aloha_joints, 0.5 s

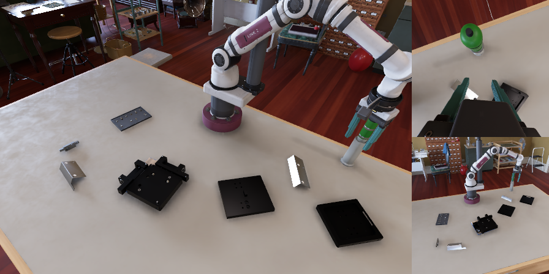R joints -86 41 74 -15 78 -95, 8 487 168, -11 1 -99, 40 92 -3, 50. Camera 693 424 652, -59 -43 -68, -60 80 1
[-1.500, 0.709, 1.287, -0.267, 1.359, -1.658, 0.63]

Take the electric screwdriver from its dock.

[-1.533, 0.718, 1.269, -0.144, 1.296, -1.706, 0.63]
